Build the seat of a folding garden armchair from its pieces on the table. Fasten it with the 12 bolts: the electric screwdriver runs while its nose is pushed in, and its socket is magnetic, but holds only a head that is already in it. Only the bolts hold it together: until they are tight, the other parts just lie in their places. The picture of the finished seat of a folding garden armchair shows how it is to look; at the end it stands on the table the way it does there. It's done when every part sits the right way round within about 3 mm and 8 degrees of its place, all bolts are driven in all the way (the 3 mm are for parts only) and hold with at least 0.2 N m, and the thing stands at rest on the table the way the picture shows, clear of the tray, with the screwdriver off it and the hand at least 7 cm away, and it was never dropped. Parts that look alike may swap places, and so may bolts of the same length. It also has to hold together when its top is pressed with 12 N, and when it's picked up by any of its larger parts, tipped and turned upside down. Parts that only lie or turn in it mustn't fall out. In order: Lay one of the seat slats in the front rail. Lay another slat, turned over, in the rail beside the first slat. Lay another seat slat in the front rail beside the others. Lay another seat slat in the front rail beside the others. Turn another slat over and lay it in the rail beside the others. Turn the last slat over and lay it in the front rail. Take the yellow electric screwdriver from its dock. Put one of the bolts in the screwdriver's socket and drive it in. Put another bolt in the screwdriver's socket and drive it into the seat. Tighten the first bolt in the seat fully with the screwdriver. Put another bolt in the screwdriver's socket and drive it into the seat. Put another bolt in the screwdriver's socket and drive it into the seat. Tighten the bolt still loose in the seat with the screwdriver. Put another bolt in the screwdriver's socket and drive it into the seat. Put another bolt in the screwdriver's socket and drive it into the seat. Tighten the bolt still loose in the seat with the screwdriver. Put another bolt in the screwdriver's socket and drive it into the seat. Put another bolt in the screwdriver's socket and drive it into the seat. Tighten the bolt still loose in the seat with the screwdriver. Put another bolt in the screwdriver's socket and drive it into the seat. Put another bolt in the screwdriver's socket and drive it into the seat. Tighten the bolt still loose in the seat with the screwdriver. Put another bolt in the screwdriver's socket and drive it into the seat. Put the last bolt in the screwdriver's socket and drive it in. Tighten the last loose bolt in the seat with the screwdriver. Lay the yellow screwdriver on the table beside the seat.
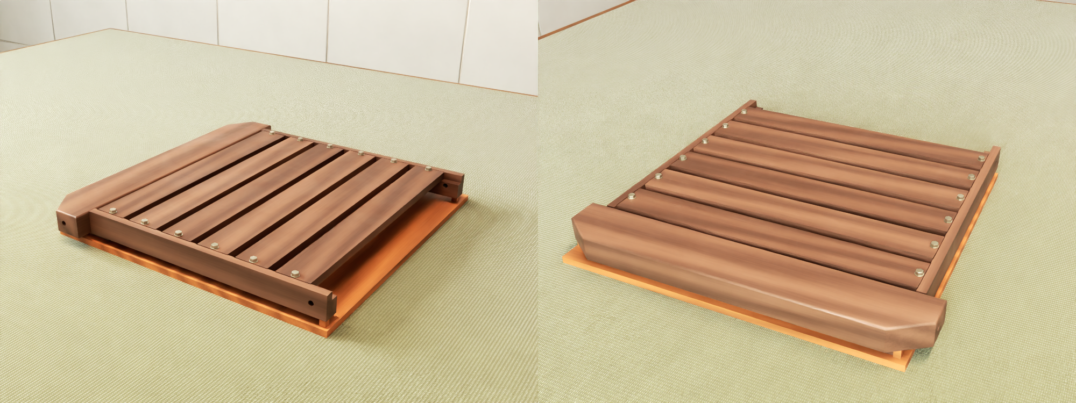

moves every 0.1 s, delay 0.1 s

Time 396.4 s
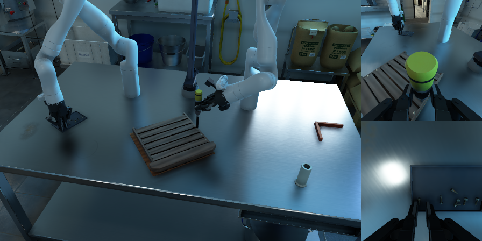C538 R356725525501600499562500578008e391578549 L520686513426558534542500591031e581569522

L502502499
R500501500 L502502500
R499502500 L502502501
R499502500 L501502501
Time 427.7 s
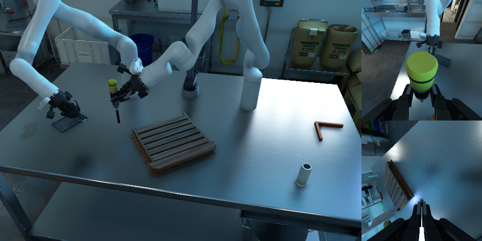C538 R391700506570571488432570521002e355591572 L436658488419558508510500599031e549573531

R511499493486488495500
R510500494486489495500
R510499494485490495500
R511499494485490495500
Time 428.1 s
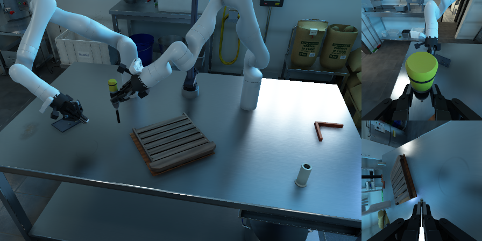C538 R395699503576563487436577494002e349599573 L436658488419558508510500599031e549573531

R512499494485490495500
R512500494484490495500
R512499494484490496500
R512499494484491496500
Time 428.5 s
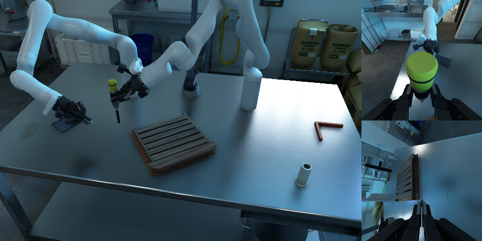C538 R400699501583554485444576467002e343607574 L436658488419558508510500599031e549573531

R512499494484491496500
R511499494484492495500
R512498493483492495500
R512499494483493496500
